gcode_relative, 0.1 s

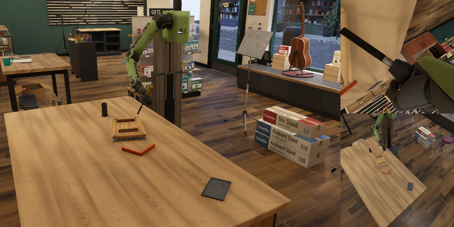R 476 -502 170, 84 -55 5, 50 72 -48, 0, tips 35 65 102, 20 39 66, 5 38 66, -9 36 60. Base. Camera 2155 -1274 750, -81 47 -34, 50 87 1

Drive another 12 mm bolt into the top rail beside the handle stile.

G91 G1 X-5.5 Y6.7 Z-0.6 A0.0 B1.9 C-0.6 S0.0
